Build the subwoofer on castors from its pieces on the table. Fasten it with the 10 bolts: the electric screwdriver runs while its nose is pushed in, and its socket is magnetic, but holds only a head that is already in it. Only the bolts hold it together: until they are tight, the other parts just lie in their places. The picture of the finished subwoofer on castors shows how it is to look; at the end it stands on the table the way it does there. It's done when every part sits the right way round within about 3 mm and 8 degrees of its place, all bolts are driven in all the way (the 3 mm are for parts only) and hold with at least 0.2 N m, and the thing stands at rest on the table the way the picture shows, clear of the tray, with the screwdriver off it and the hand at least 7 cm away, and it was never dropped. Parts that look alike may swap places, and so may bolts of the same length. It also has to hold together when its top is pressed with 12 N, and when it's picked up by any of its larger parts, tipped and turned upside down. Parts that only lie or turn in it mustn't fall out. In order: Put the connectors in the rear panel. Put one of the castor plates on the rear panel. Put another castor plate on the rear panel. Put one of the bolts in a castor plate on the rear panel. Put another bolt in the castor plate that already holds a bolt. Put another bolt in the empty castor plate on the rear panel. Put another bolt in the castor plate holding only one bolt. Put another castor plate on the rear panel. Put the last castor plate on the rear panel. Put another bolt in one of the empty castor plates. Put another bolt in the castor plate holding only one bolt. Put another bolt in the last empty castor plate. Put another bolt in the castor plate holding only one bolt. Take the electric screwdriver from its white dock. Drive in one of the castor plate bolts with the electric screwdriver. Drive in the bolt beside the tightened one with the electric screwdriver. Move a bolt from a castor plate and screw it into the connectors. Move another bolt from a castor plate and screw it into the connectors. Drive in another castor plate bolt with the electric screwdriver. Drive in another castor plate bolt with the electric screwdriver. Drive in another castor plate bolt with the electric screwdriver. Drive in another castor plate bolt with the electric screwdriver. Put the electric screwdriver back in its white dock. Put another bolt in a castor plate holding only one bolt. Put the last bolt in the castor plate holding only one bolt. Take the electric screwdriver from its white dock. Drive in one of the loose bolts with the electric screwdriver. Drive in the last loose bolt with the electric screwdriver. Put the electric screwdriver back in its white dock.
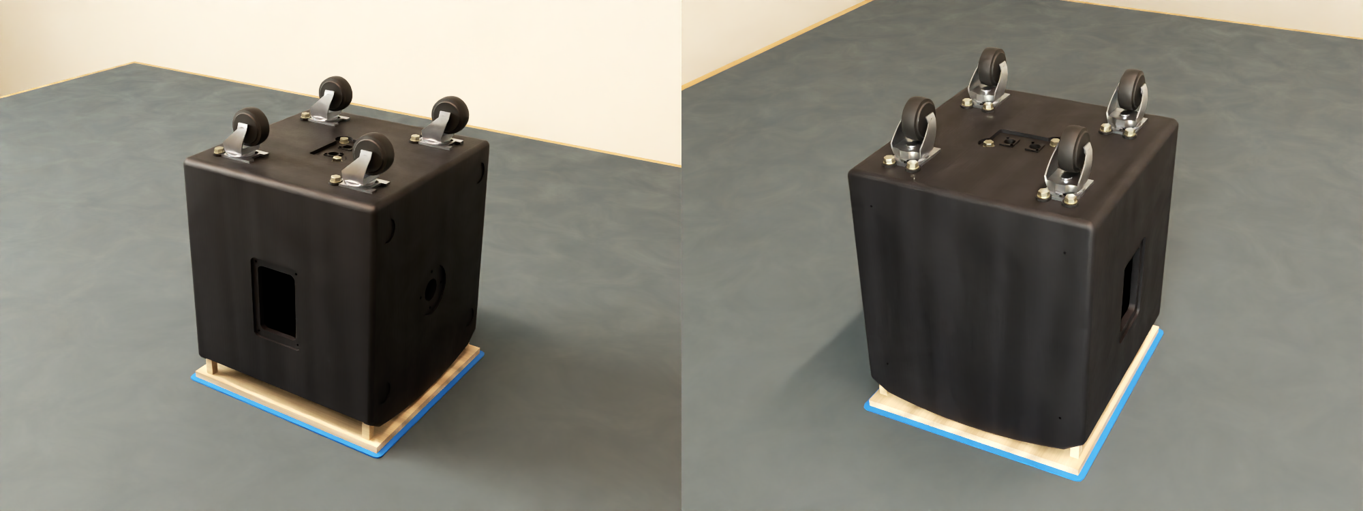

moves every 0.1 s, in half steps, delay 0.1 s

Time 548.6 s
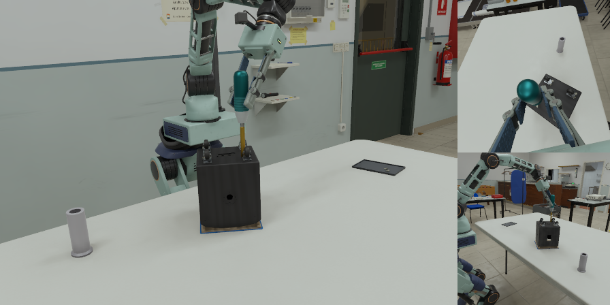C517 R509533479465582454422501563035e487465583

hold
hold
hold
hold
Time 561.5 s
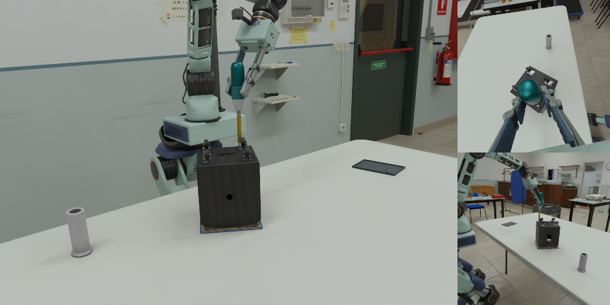C517 R507529502465582455422501563035e483454603

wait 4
R500496502
R500480504
R498464504
R493456490
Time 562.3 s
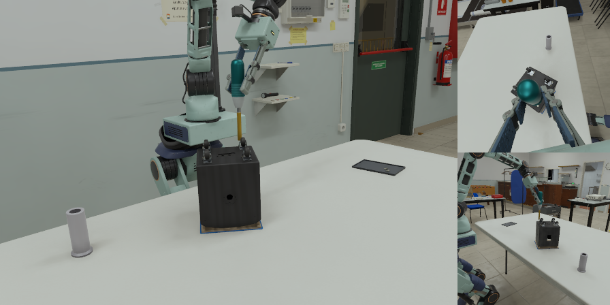C517 R508526502465582455422501563035e483454604

R486460469
R477480449
R475504441500500500500
R484524457
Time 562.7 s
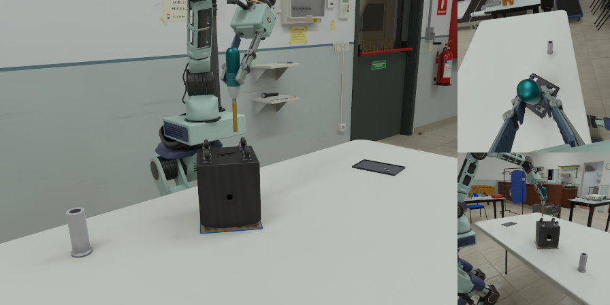C517 R504520495465582455422501563035e483455600

R495536480
R500534492
R500528496
R500514498
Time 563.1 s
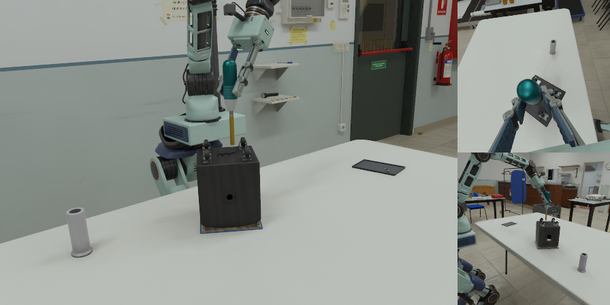C517 R502528490465582455422501563035e483458595

hold
hold
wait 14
R500500500
R500502500
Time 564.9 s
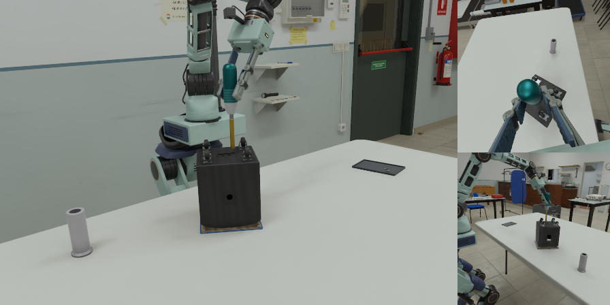C517 R502529490465582455422501563035e483458594

R500504500
R500504500
R500504500
R500502500
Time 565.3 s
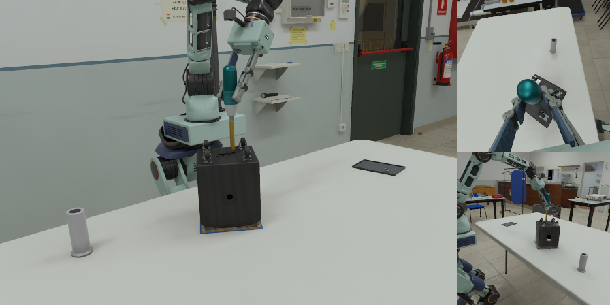C517 R502530489465582455422501563035e483458594

R500500500
R500500500
hold
R500502502
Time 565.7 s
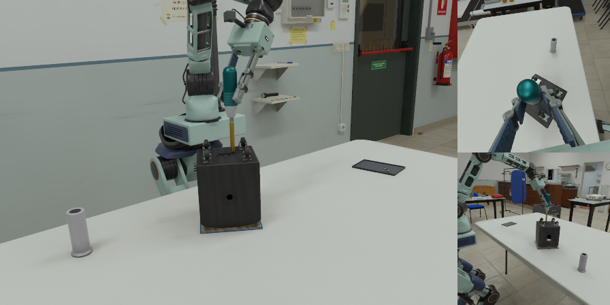C517 R502531489465582455422501563035e483458594

hold
R500500500
R500500500
hold
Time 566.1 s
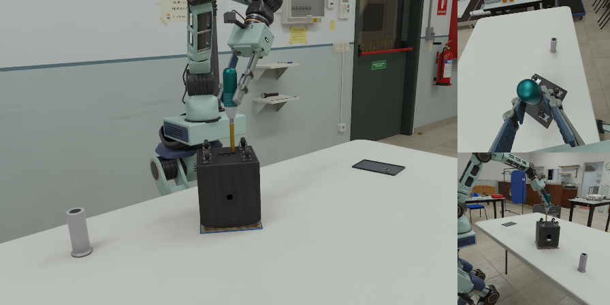C517 R502532489465582455422501563035e483458594

R500500502
R500500502
R500500502
R500502502
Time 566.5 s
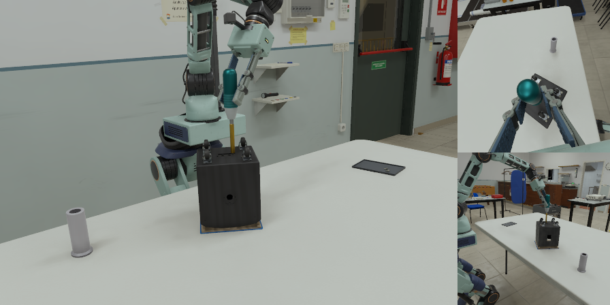C517 R502532489465582455422501563035e483458594

hold
R500502500
hold
hold
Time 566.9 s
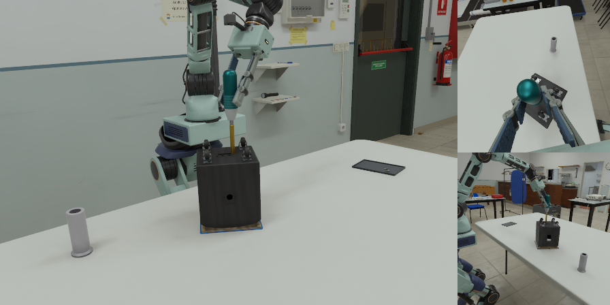C517 R502533489465582455422501563035e483458594

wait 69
R500492502
R500478504
R500460504
R500444506
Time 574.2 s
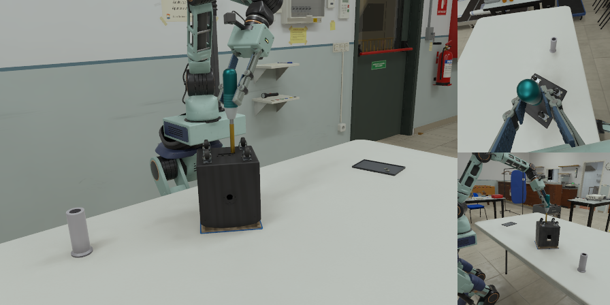C517 R502530490465582455422501563035e482458595

R503442516
R512456537
R521480555
R525502557
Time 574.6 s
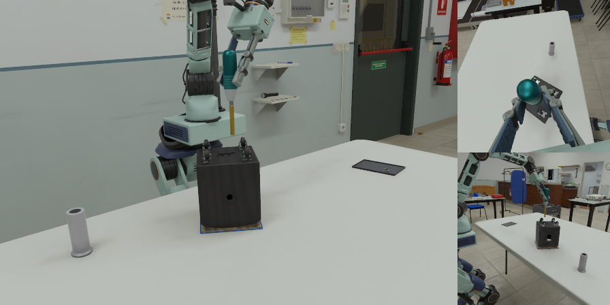C517 R503520494465582455422501563035e482456599

R520520547
R511534523
R502536502
R498532494
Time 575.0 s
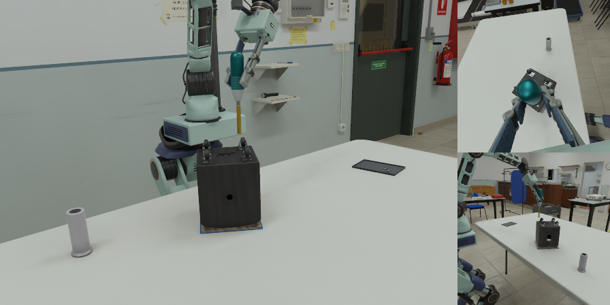C517 R508524503465582454422501563035e483453605

R500520496
R500508500
hold
hold
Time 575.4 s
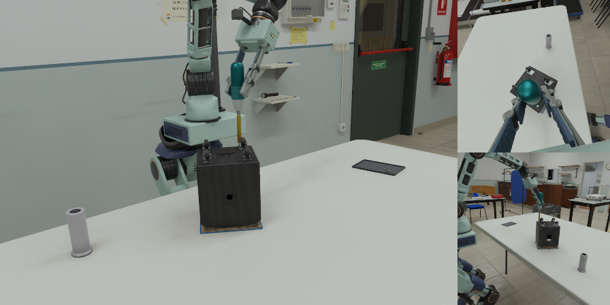C517 R507529502465582455422501563035e483454603

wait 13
R500500502
R500504504
R500506504
R500506502
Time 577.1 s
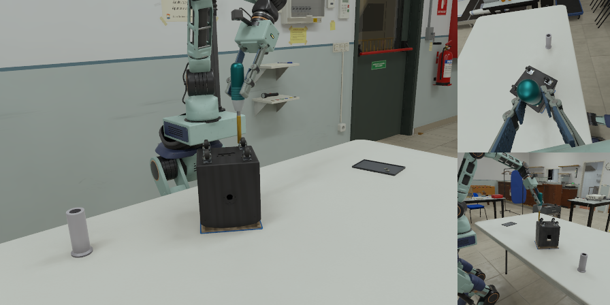C517 R507530503465582455422501563035e483454603

hold
R496500500
R496498498
R496498498
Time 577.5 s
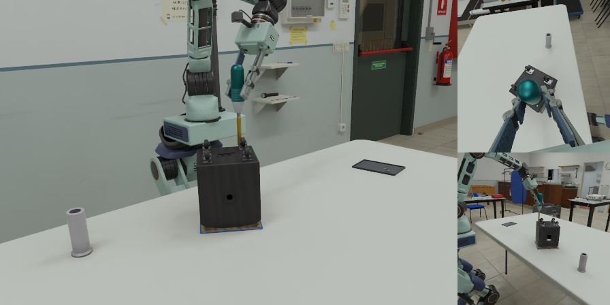C517 R507531503465582455422501563035e483454603

R498498496
R500498498
R502498498
R504498500
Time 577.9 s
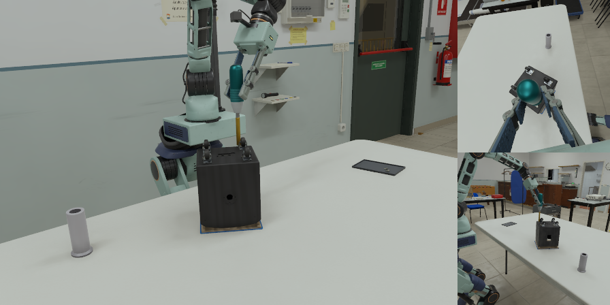C517 R507531502465582455422501563035e483454603

R506498500
R506496502
hold
R500498502
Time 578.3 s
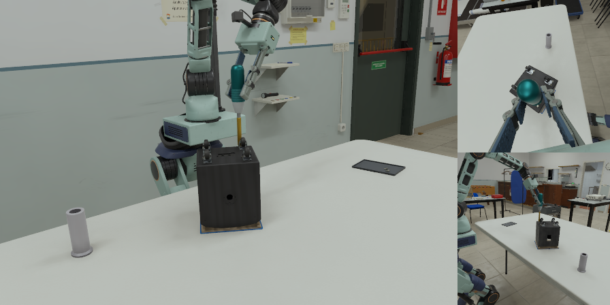C517 R507531502465582455422501563035e483454602

R498498504
R496498504
R496498502
R498500498
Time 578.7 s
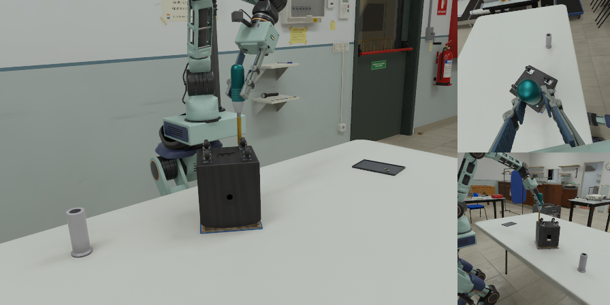C517 R507531503465582455422501563035e483454603

hold
R500500498
R502498500
hold
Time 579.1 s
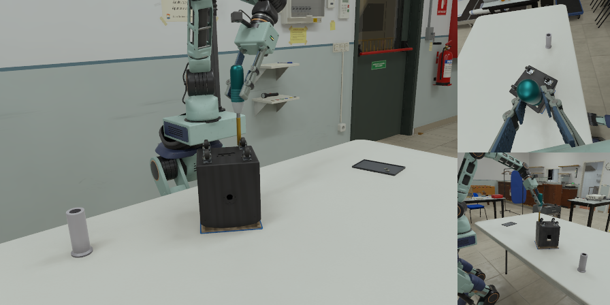C517 R507531502465582455422501563035e483454603

R502500502
hold
R500500500
hold
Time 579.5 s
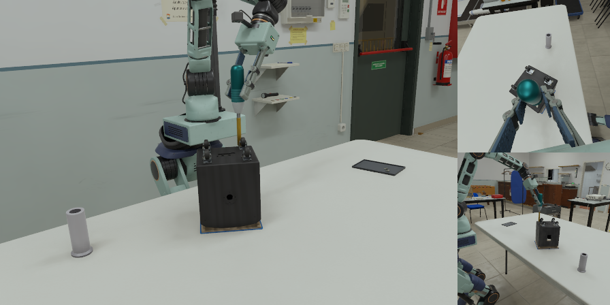C517 R507531502464582455422501563035e483454603

hold
hold
hold
hold
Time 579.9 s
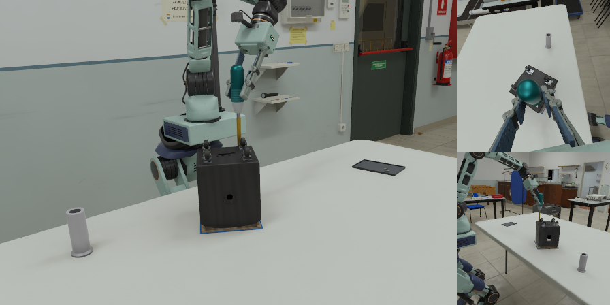C517 R507531502465582455422501563035e483454603

hold
hold
hold
hold
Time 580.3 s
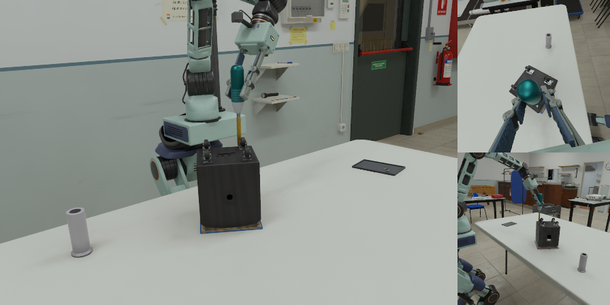C517 R507531502465582455422501563035e483454603

hold
hold
R500498500
R500494500
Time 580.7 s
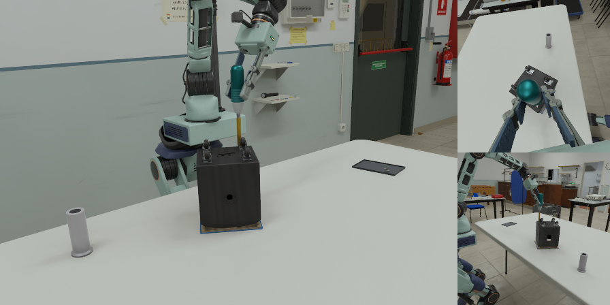C517 R507531502465582455422501563035e483454603

hold
R500492500
hold
hold
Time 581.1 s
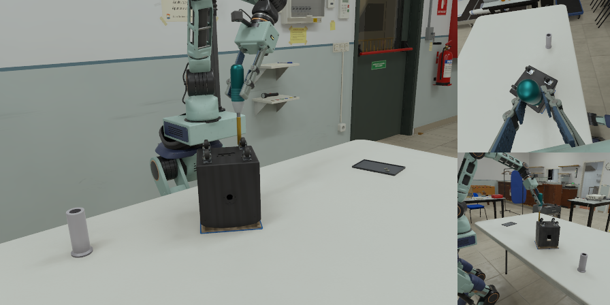C517 R507530502465582455422501563035e483454603

R500496502
R500494502
hold
R500496500
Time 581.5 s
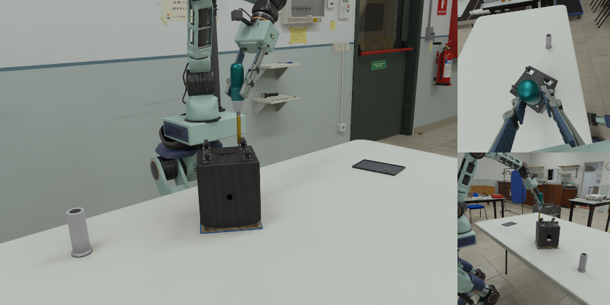C517 R507530502465582455422501563035e483454603

R500496500
R500496500
hold
hold
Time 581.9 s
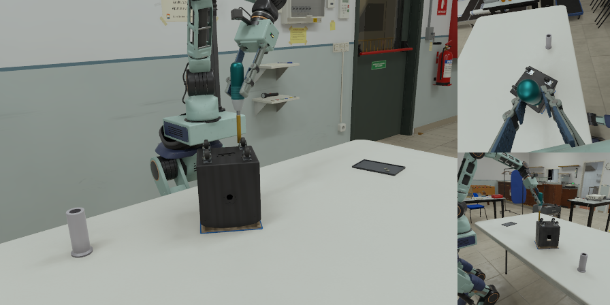C517 R507529502465582455422501563035e483454603

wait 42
R500486504
R500470506
R496456498
R489452479
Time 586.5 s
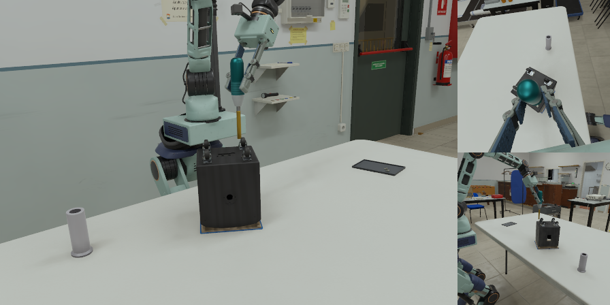C517 R507524502465582455422501563035e483453604

R482466457
R477494441
R479518447
R486534467
